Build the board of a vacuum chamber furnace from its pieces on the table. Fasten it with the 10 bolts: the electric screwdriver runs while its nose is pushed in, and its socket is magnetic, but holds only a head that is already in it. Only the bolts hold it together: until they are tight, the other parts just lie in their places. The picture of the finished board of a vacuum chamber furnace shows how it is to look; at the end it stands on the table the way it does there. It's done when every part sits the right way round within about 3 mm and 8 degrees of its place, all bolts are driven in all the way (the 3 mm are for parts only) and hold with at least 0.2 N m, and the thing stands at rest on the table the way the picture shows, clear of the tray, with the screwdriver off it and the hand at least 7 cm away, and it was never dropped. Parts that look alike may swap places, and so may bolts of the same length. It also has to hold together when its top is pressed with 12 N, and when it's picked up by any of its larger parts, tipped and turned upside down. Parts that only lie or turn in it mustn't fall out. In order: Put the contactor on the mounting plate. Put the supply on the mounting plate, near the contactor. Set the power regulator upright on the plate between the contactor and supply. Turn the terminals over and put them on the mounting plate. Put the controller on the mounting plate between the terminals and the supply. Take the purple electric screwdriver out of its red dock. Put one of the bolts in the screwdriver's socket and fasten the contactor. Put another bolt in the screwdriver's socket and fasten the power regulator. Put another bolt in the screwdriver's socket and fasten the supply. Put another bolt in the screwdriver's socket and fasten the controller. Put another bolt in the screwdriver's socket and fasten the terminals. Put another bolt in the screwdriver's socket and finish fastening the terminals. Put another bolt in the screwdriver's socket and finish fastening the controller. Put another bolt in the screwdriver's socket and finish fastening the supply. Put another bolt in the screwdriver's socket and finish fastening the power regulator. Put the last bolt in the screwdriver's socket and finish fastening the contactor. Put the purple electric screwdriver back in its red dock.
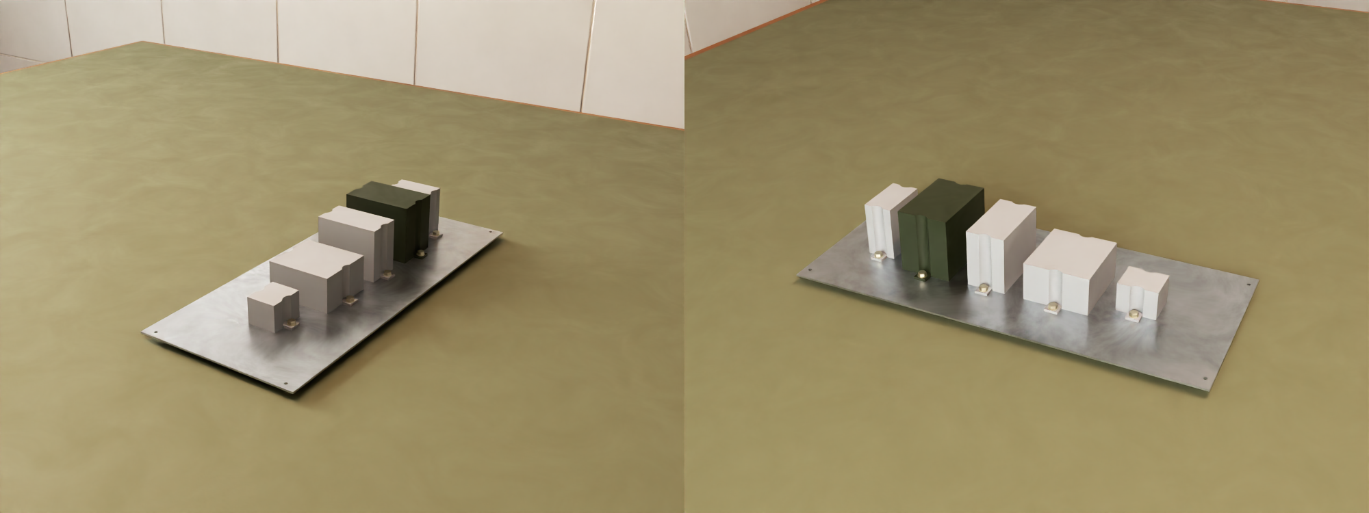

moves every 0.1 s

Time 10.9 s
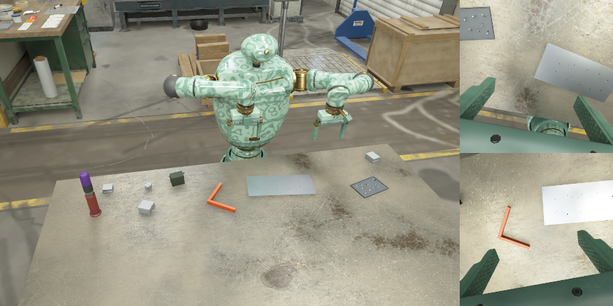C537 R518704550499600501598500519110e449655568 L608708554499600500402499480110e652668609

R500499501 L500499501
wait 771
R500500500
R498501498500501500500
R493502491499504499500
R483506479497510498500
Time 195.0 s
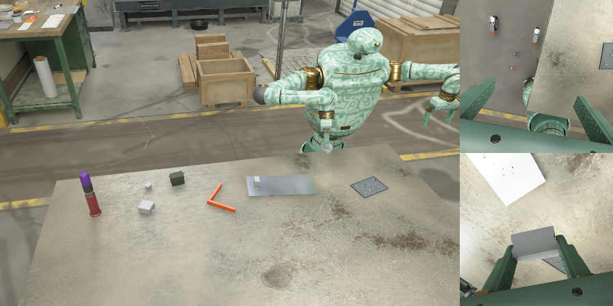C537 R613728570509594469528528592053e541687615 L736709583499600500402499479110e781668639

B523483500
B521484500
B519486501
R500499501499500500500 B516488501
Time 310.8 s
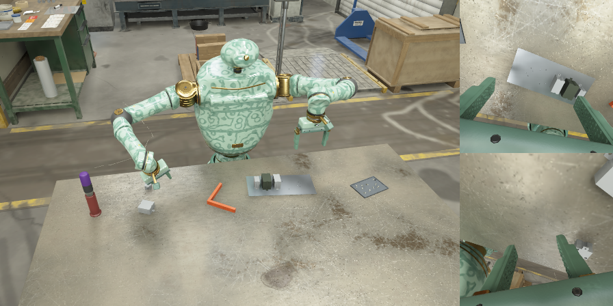C537 R430756541518588545416537461055e386699579 L586709539499600500402499479110e630668595

R478505501506510515500
R478505500506510515500
R478505500505509515500
R477504501505509515500
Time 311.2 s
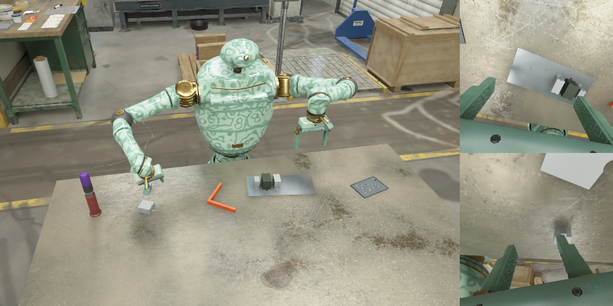C537 R421758541506586550405520476055e387699577 L586709539499600500402499479110e630668595

R478503501504509515500
R479503502504509515500
R484503502503507512500
R488502501501504509500
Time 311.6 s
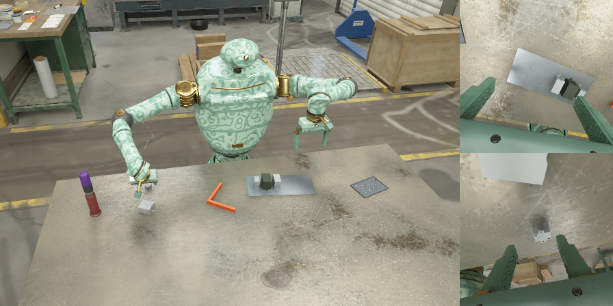C537 R414759541496584555401503488055e387699576 L586709539499600500402499479110e630668595

R494501501500502505500
hold
hold
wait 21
R499500501
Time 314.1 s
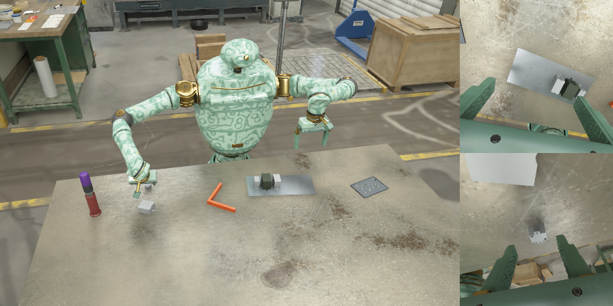C537 R413760542494584555401500489055e387699576 L586709539499600500402499479110e630668595

R498503503
R498508507
R497516513501500500500
R496521517
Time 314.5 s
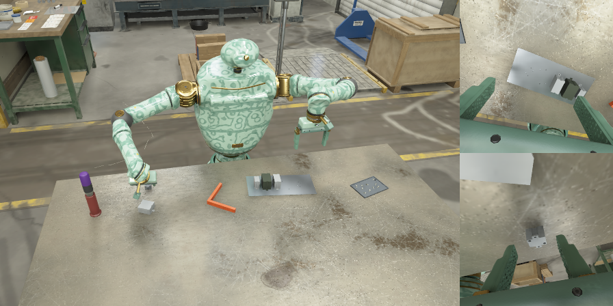C537 R412765545494583555401500489055e386700578 L586709539499600500402499479110e630668595

R497521516
R498516513
R499510509
R500505505
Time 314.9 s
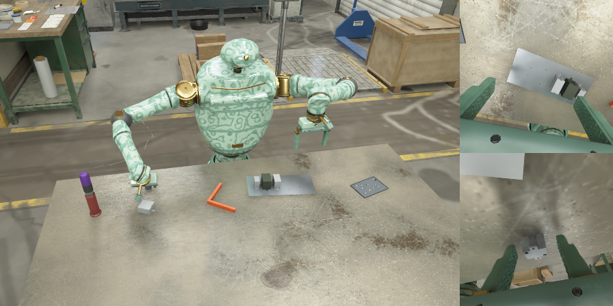C537 R411771550494583555401500489055e385701581 L586709539499600500402499479110e630668595

R500502502
hold
hold
R500500500500500500460
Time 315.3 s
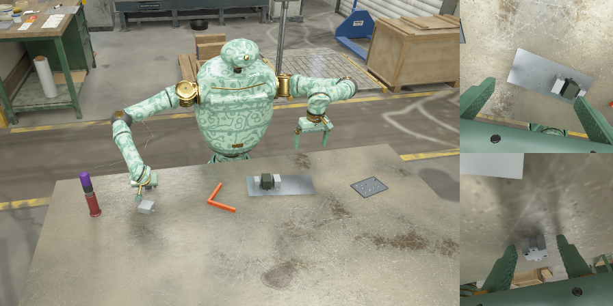C537 R411771550494583555401500489055e385702581 L586709539499600500402499479110e630668595

hold
hold
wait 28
R500498501
R500494501
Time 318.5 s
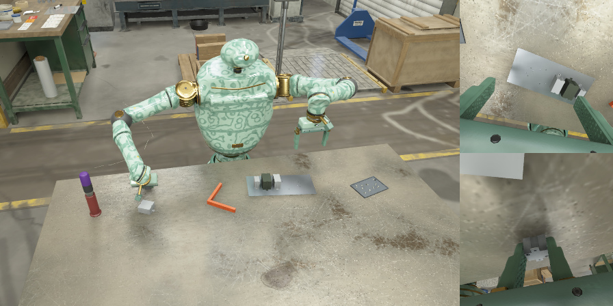C537 R411771550494583555401500489029e385702581 L586709539499600500402499479110e630668595

R500489500
R502482500499501501500
R504479500499502503500
R506483498498505506500
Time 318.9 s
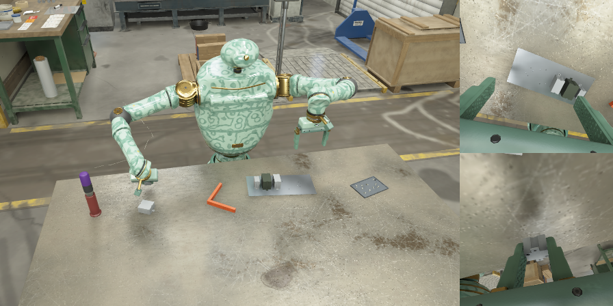C537 R412764550493584554400497491029e384699582 L586709539499600500402499479110e630668595

R509490497496507509500
R512496496494509511500
R514498495493510512500
R514499495492511512500
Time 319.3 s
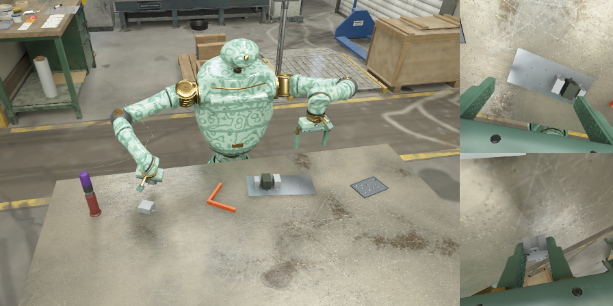C537 R417762548486587548402481506029e385699580 L586709539499600500402499479110e630668595

R514499495492512512500
R515499496491512512500
R516499496491511511500
R516499496491511511500
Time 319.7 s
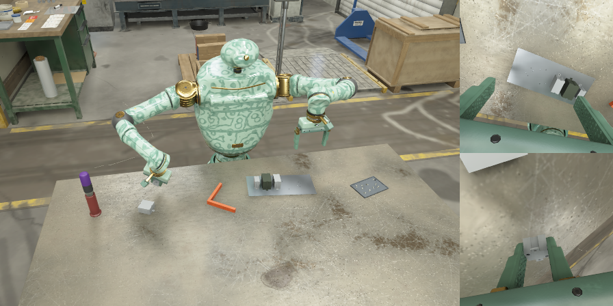C537 R424762546478589540409466526029e387701578 L586709539499600500402499479110e630668595

R515498495491512511500e507501490
R514498495490512510500
R514498495490511510500e507498489
R515499496490511510500
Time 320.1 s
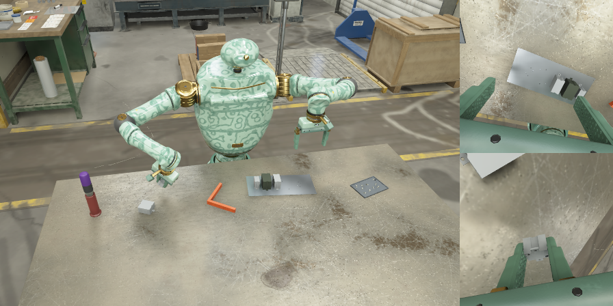C537 R430762543470590531421458546029e390702573 L586709540499600500402499479110e630668595

R515498495489512510500e510498486
R515499495489512509500
R515498495489512508500e511497486
R515498495489512508500
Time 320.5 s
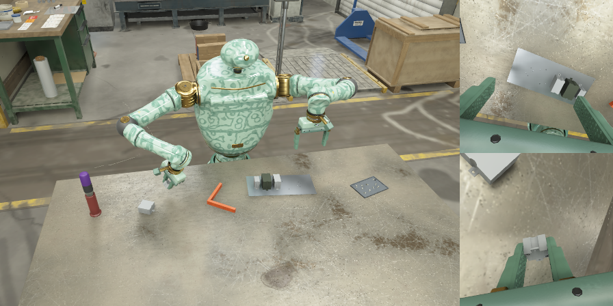C537 R435761541464590523435458563029e394701567 L586709539499600500402499479110e630668595

R515497495488512508500e512495486
R514498495488512507500
R514497495487512507500e513495486
R514498495487511507500
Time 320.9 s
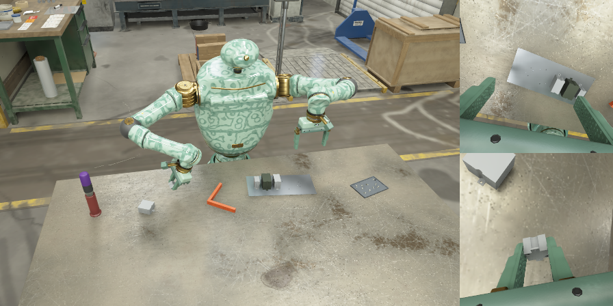C537 R442760539456589513455466582029e399700562 L586709539499600500402499479110e630668595

R515497494487511507500e516493485
R515497495487511506500
R515497496487511505500e517493486
R515498496486511505500
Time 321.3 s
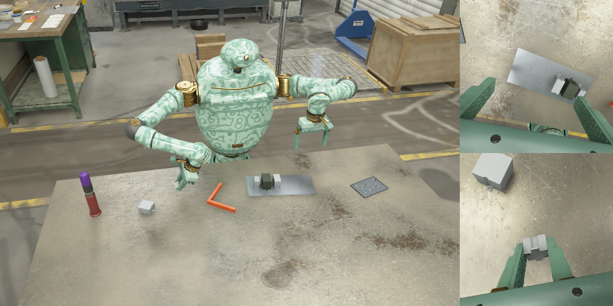C537 R449760536450586504471479594029e406698556 L586709539499600500402499479110e630668595

R515498495486511504500e519493487
R514499496486511504500
R513502496488510503500e518495489
R510509497491507502500
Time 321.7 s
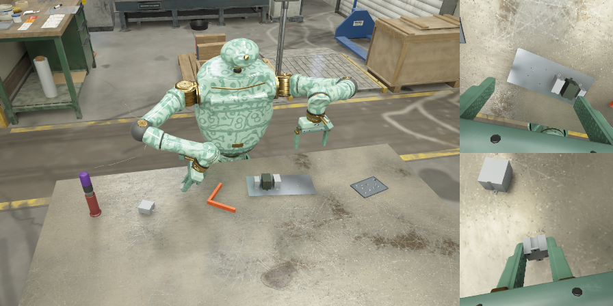C537 R454760534445584496486495599029e414696550 L586709540499600500402499479110e630668595

R506514498495504501500e511502494
R501520500e508504496
R499520501499500500500
R499516501e503504499
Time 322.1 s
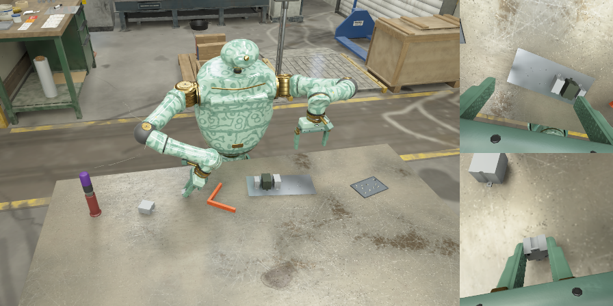C537 R455768534444583494489499599029e417697549 L586709539499600500402499479110e630668595

R499509501
R500503500
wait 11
R500500501
hold
hold
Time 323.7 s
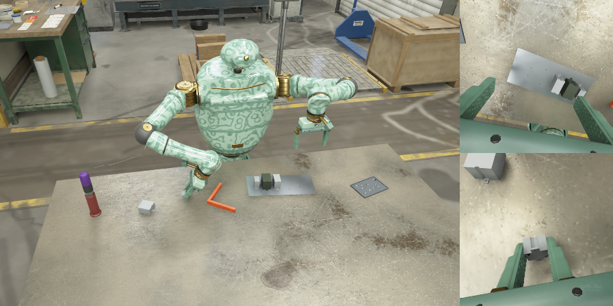C537 R455770534444583494489500599029e418698548 L586709539499600500402499479110e630668595

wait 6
R500500500
R500501500
R500503501500501500500e503497499
R500503501
R500504501e503497498
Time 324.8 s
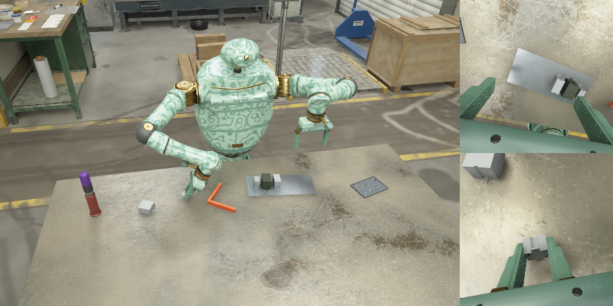C537 R455771534444582494490500599029e419697548 L586708540499600500402499479110e630668595

R500499501e499501500
hold
hold
hold
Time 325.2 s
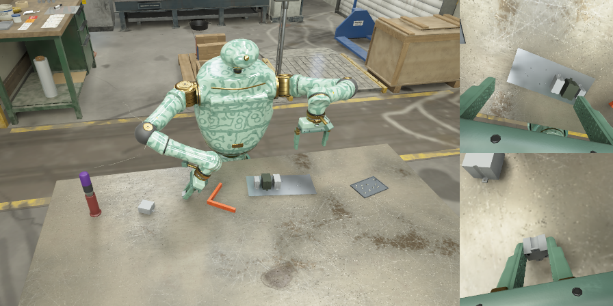C537 R455771534444583495490499599029e419697548 L586709539499600500402499479110e630668595

hold
hold
hold
R500500500500500500515
R500499501
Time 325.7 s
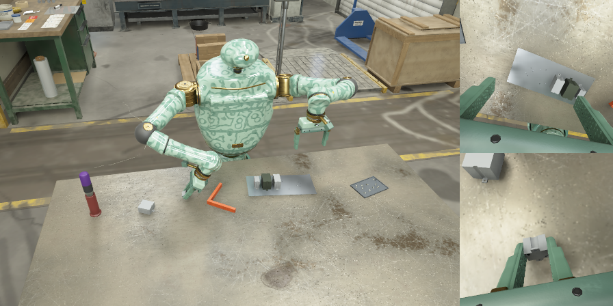C537 R455771534444583495490500599037e419697548 L586709539499600500402499479110e630668595

R500498501
hold
hold
hold
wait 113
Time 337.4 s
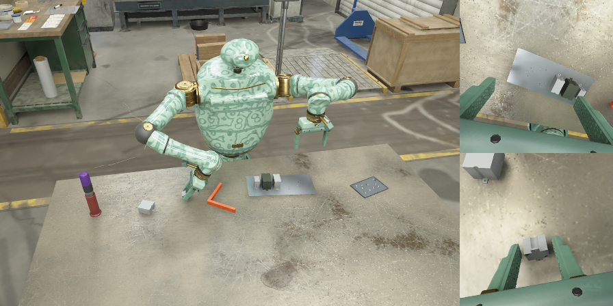C537 R455770534444583495490499599044e419697548 L586709539499600500402499479110e630668595

R500497500e501495499
R499492500
R499486500e500485499
R500479500500499500500
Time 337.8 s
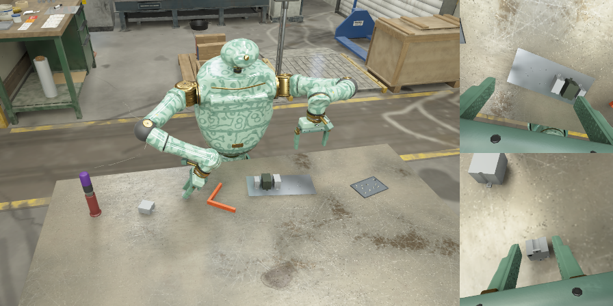C537 R455766534444583494489500599044e419693548 L586709539499600500402499479110e630668595

R500477501502497498512
R499483501505493496500
R498490500507490495500
R497497500508488493500
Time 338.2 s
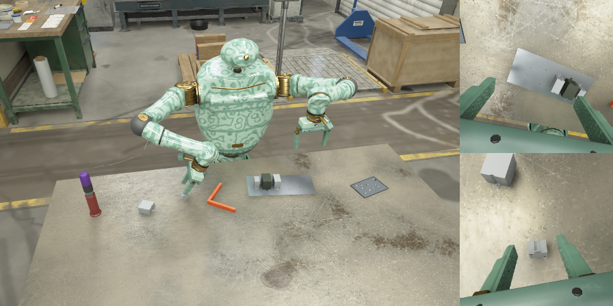C537 R454760534450586495478493597056e415688549 L586709539499600500402499479110e630668595

R497500500508486492500
R497502500508485492500
R498503500508485492500
R498503501507485491500
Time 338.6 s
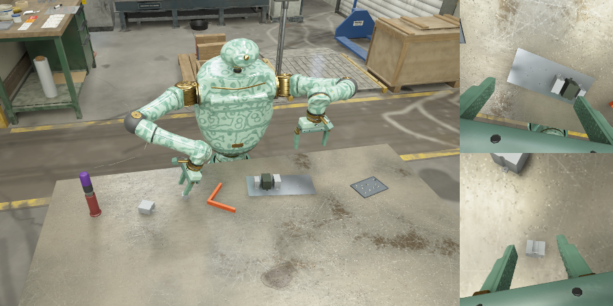C537 R454761534460592496459487590056e408688554 L586709539499600500402499479110e630668595

R498502501507484491500e484498512
R497502501506484491500
R498502500506484491500
R498501500505484491500
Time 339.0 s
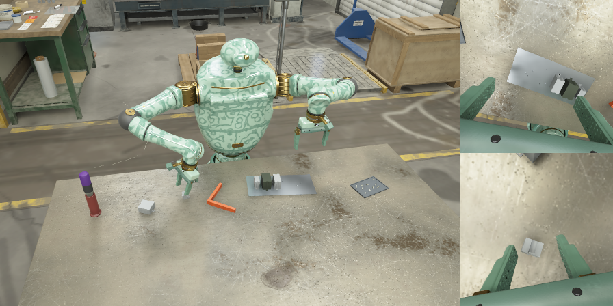C537 R453762534475597497435486574056e401688559 L586709539499600500402499479110e630668595

R498500499504484492500
R498501500504483491500
R498501501504483491500
R498501501503484491500
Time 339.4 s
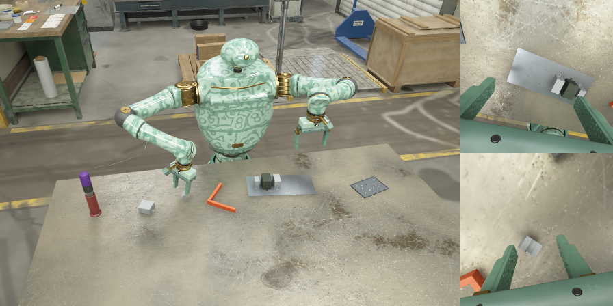C537 R452762534488599498417491555056e395689565 L586709539499600500402499479110e630668595

R498501500502484491500
R498502500502483491500
R498501500501483491500
R498501500501484491500
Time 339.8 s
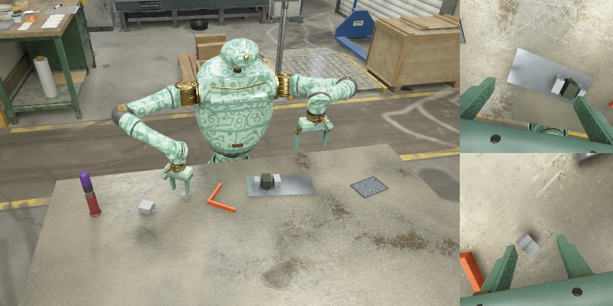C537 R451763534502600499406502533056e391689570 L586709539499600500402499479110e630668595

R498501500500483490500
R498501500500483490500
R497501500499484491500
R498501500498484491500
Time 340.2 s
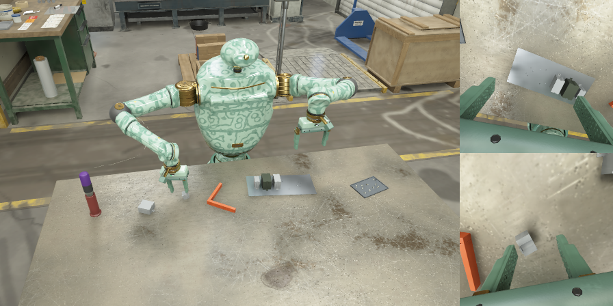C537 R450764534515599501402515509056e387690576 L586709539499600500402499479110e630668595

R499501501498483490500
R498501501498484490500
R498501501497484490500
R498501500496484490500
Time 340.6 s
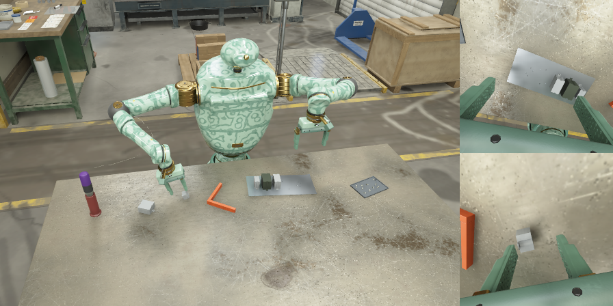C537 R449764534529596503406529485056e384691580 L586709539499600500402499479110e630668595

R498501500495484490500
R497500500495484490500
R497499500495484490500
R497499500494485490500
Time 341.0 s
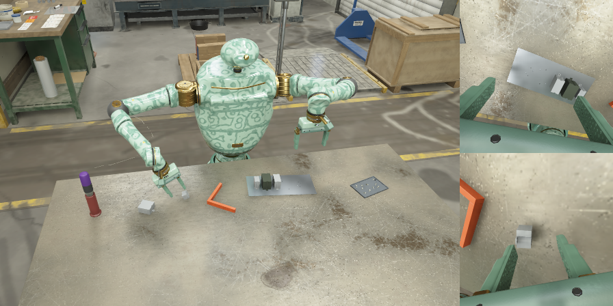C537 R448764534542591504417540461056e382691584 L586709539499600500402499479110e630668595

R497499500493485490500
R497500500493485490500
R498500500493485490500
R498500500492486490500
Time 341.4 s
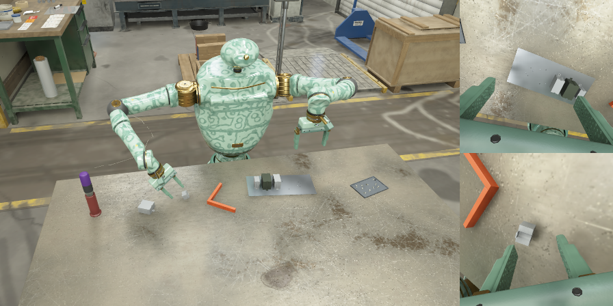C537 R446765534554584505434546440056e381692587 L586709539499600500402499479110e630668595

R498500500491486490500
R497499500491486490500
R497499500491487490500
R498499500490487489500
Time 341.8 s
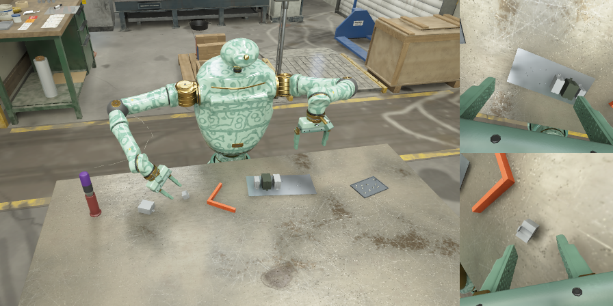C537 R445765534564576506454545423056e380692588 L586709539499600500402499479110e630668595

R498500500490487489500
R497500500489488490500
R497500501489488490500
R497500501489488489500
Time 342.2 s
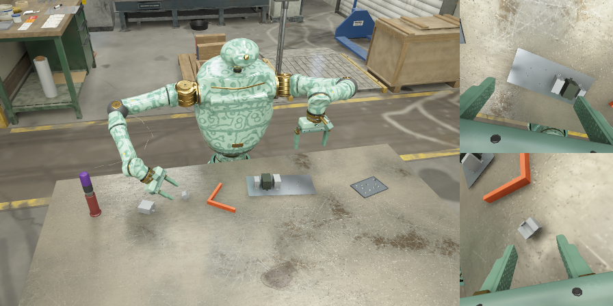C537 R444765534574567508476537410056e380693589 L586709539499600500402499479110e630668595

R498500501488489489500
R497499500488490490500
R497499500487490490500
R497499500487490489500
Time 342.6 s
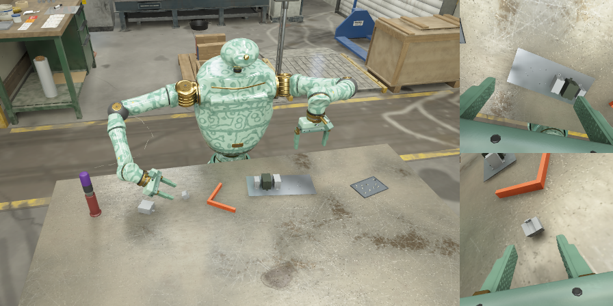C537 R443765534582556508495522403056e381695588 L586709539499600500402499479110e630668595

R497499501487490489500
R497498500487491490500
R498499500488493491500
R498499501491495493500e502501495
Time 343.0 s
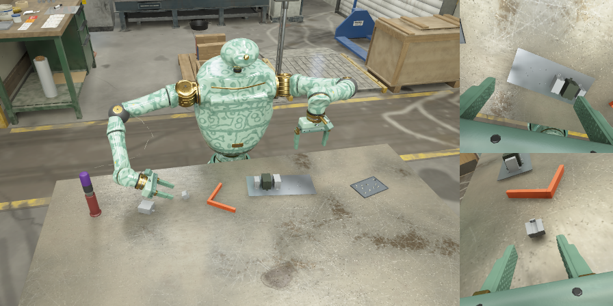C537 R441765534588547509507506400056e382697586 L586709539499600500402499479110e630668595

R498500501494496495500
hold
hold
hold
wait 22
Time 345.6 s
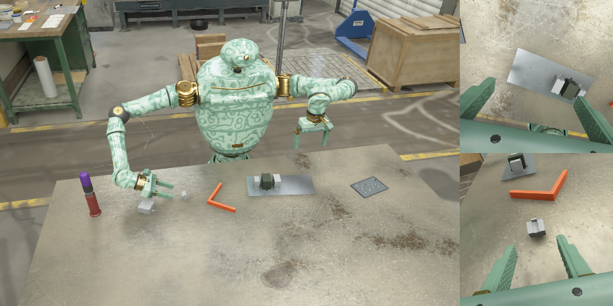C537 R441765534590543510511500401056e382697585 L586709539499600500402499479110e630668595

R504501501
R509504502
R517508502
R523511501
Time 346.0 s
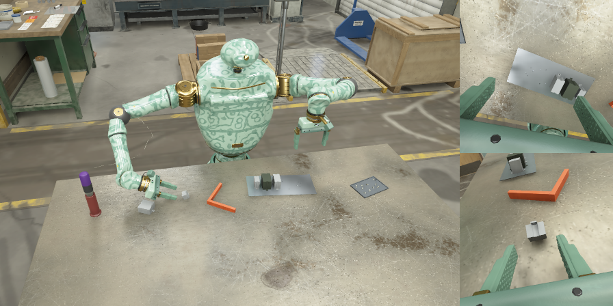C537 R446768534590543510511500401056e383698584 L586709539499600500402499479110e630668595

R524512501
R519510501
R514506502
R508503502
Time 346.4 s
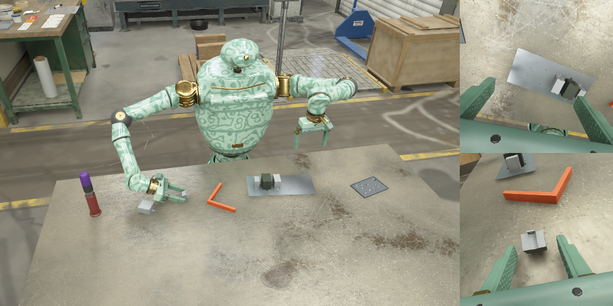C537 R454771534590543510511500401056e385700581 L586709539499600500402499479110e630668595

R504501502
hold
hold
R500500500500500500460
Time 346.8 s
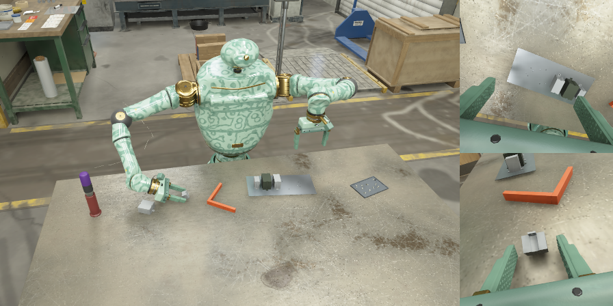C537 R454772535590543510511500401056e385701581 L586709539499600500402499479110e630668595

hold
hold
hold
hold
hold
hold
hold
hold
hold
hold
hold
hold
R500499501
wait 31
R500499500
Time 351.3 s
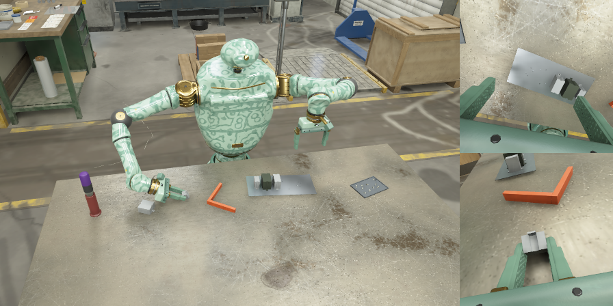C537 R454772535590543510511500401029e385701581 L586709539499600500402499479110e630668595

R500495500
R500489500
R500480500
R499471500
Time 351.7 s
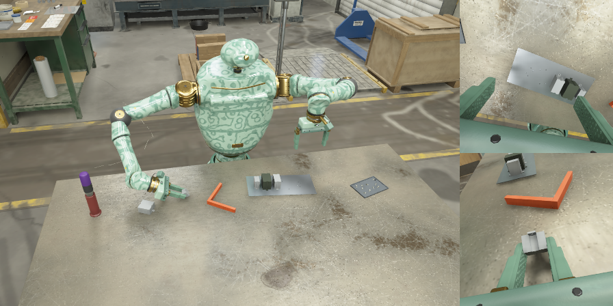C537 R454767535589544510511500401029e384699582 L586709539499600500402499479110e630668595

R500464501
R500462502500500499500
R501469502
R502478501
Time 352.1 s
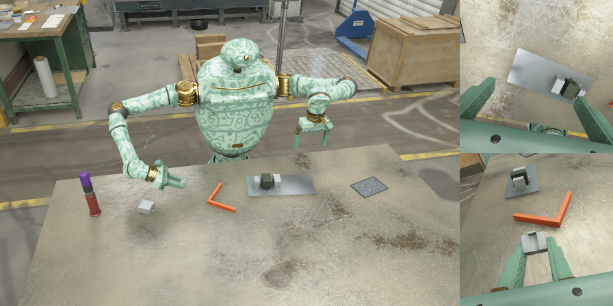C537 R454753535590543509510500401029e380694588 L586709540499600500402499479110e630668595

R502488500
R500496500
hold
hold
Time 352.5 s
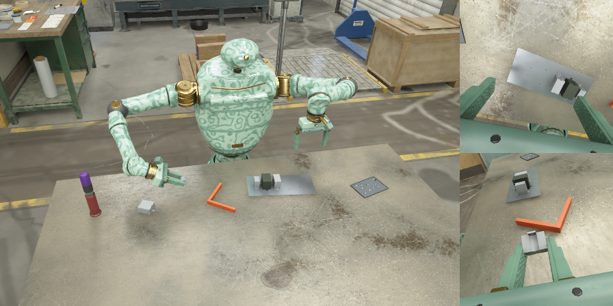C537 R454750535590543510511500401029e380693589 L586709539499600500402499479110e630668595

hold
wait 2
B500503500
B500511500
B500520500
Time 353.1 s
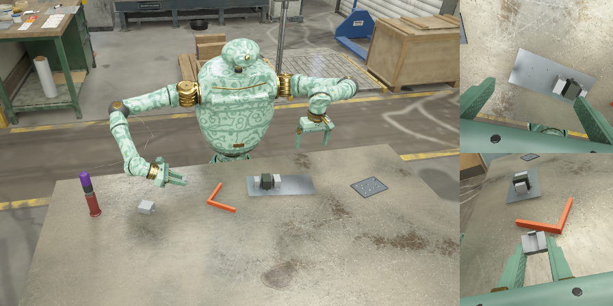C537 R457751535590543510511500401029e382693589 L588708540499600500402499479110e632668596

B500529500
B500538500
B500546500
B500553500
